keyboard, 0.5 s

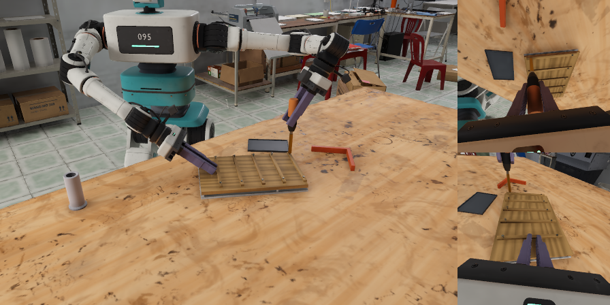R -53 540 956, 81 58 -7, -9 0 -100, 12. L 190 428 1064, -48 87 -10, 19 0 -98, 30. Base. Camera 580, 0 45 89, 100 0 0

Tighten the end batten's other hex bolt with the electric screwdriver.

L> d1 f5 x30
